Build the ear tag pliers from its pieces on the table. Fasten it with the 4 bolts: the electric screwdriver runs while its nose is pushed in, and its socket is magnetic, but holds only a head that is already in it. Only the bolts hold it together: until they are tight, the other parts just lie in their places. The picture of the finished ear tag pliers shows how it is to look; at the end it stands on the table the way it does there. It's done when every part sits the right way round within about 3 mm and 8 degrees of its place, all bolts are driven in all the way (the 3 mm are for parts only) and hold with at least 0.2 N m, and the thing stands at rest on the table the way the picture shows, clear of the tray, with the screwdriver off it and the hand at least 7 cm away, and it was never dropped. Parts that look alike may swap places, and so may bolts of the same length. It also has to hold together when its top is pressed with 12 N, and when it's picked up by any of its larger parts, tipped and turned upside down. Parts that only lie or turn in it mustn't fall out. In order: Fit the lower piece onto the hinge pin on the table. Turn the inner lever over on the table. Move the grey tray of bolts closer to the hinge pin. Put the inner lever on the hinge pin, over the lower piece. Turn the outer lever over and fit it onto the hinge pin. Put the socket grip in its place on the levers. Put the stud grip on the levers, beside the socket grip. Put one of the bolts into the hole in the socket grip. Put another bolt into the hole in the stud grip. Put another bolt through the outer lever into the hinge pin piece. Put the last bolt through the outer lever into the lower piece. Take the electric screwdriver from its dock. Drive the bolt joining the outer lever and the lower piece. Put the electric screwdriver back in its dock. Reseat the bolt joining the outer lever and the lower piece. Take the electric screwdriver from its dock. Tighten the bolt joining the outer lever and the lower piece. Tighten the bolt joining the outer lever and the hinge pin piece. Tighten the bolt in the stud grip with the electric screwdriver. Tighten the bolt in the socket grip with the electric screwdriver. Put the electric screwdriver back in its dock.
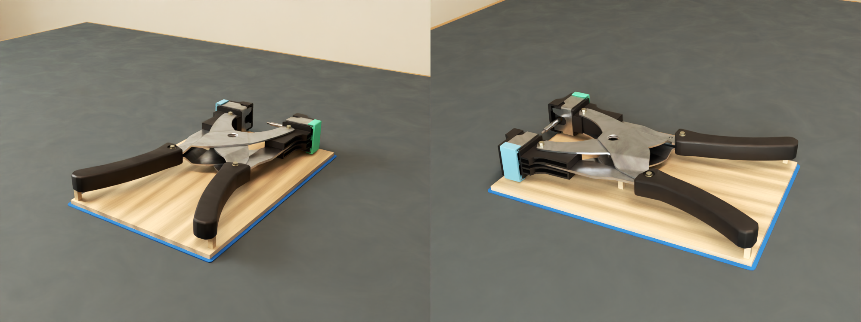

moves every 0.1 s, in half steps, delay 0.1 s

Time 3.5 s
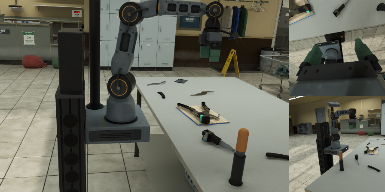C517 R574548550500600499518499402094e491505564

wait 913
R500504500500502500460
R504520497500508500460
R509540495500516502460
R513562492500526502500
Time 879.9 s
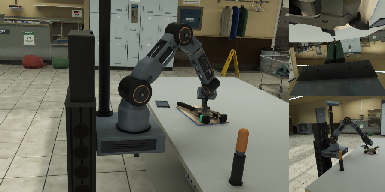C517 R593618635505562578400504504004e542524567

R573502431523510503500
R562508440518510501500
R548516454514508500500
R528520472510504501500
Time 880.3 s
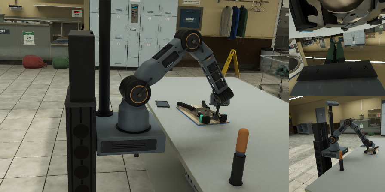C517 R609619620511549587401501512004e551529560

R516522485
R505516495502502500500
R502506500
hold
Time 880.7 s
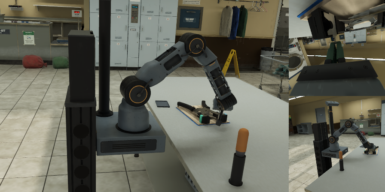C517 R612622617512545588401500514004e556533558

hold
hold
hold
hold
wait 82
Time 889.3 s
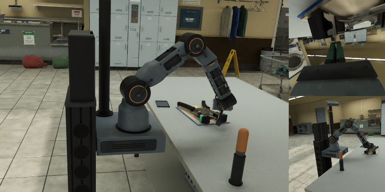C517 R612622617512545588401500514004e556533558

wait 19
R500502500
R498506500
R496510503
R496510503
R496508501
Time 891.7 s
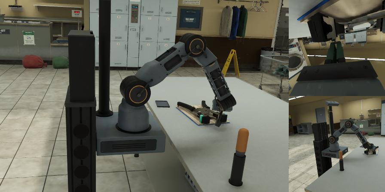C517 R612624617512545588401500514004e556534558

R498506500
R500504500
R502504500
R502504502
hold
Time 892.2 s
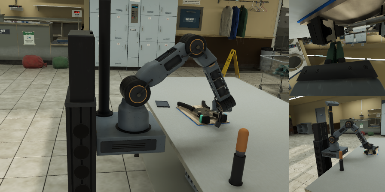C517 R612624617512545588401500513004e557534559

R500504502
R496504503
hold
R496502501498500502500
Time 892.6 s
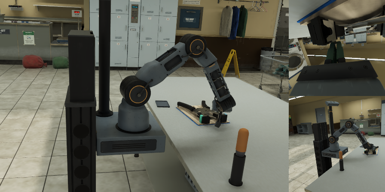C517 R612625618513545588401501514004e557534559

R500502500
R502502500
R504502501
R502500502
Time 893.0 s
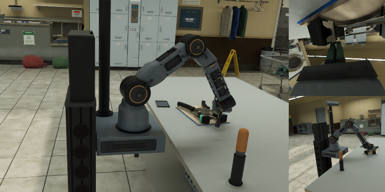C517 R612625618512546588401500514004e557534559

R499500504502500500500
R498500502516500498500
R500500498528500496500
R501500494536500495500
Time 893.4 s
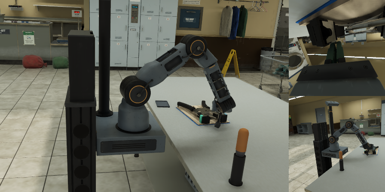C517 R612625617513540591401500514004e558535559

R501498494538500494500
R500500500498500500500
hold
hold
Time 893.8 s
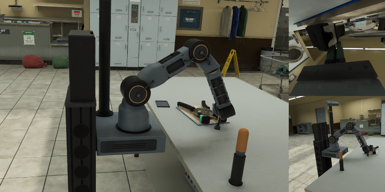C517 R612624617513531594401500514004e561539557

hold
hold
hold
hold
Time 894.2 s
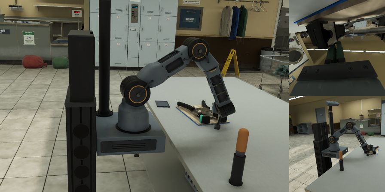C517 R612624617513531594401500514004e560538558

hold
hold
hold
hold
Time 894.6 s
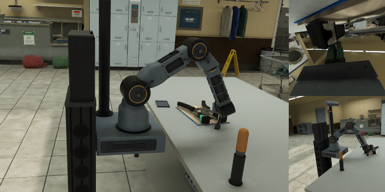C517 R612624617513531594401500514004e560538558

R498500502
R498498502
R500494502494500501500
R500492502490500501500
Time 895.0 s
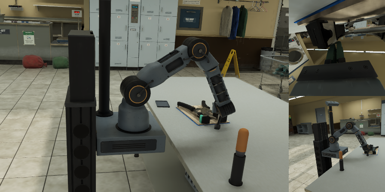C517 R612624617513532594401500514004e560538558

R500492500484500502500
R500496500482500503500
R500498500484500502500
R502498500488500502500
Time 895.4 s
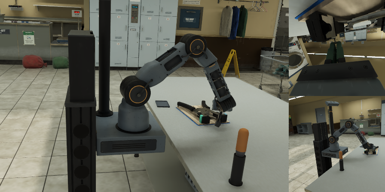C517 R612623617513543590401500514004e557534558

hold
R500500500
hold
hold
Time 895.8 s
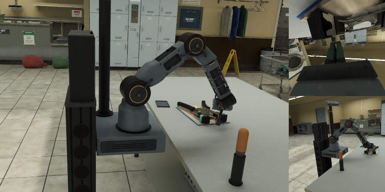C517 R612623617512546588401500514004e556533558

hold
hold
hold
hold
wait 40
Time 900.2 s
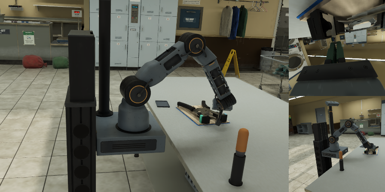C517 R612623617512546588401500514004e556533558

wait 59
R500504500
R500508502
R500510502
R498508500
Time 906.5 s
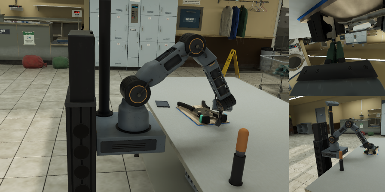C517 R612624617512546588401500514004e556533559

R500506500
R502502500
R504502501
hold
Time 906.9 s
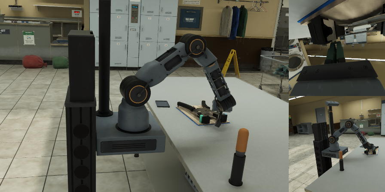C517 R612624617512546588401500514004e557534559

hold
R500502500500500500500
R498502500
hold
R498502502
R502502502
hold
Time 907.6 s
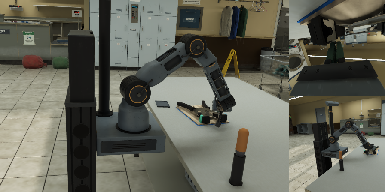C517 R612625618512546588401500514004e557534559

R504500501
hold
R500500502
R498500500510500499500
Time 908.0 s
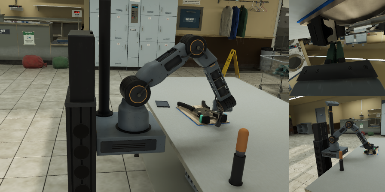C517 R613625618512546588401500514004e557535559

R497498496524500496500
R499498492534500495500
R501498490538500494500
R501498490538500494500
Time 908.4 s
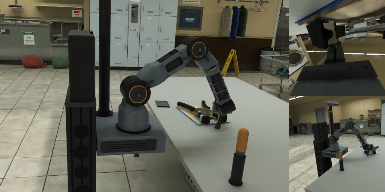C517 R612624617513533593401500514004e560538558

R499500490534500495500
R497500492530500496500
R497502492526500496500
R497502494516500498500
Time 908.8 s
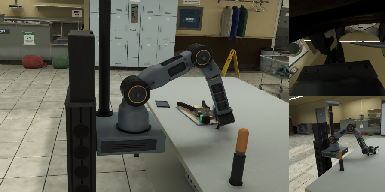C517 R612624616514512598401500514004e565545557

hold
R500500500502500500500
hold
R500502500
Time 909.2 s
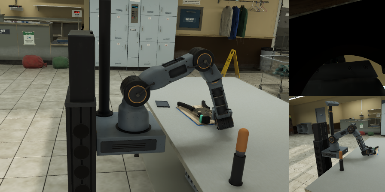C517 R612624615514502599401500514004e566548557

hold
hold
hold
hold
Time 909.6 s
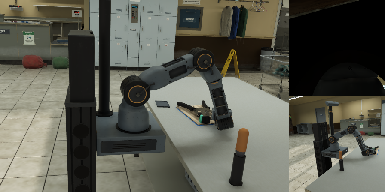C517 R612625615514502599401500514004e567549557

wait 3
R500498500500500500514
R500498500500500500508
R500500500
hold
hold
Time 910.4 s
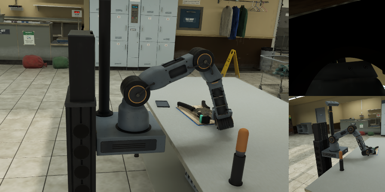C517 R612624615514502599401500514010e567548557

hold
hold
hold
hold
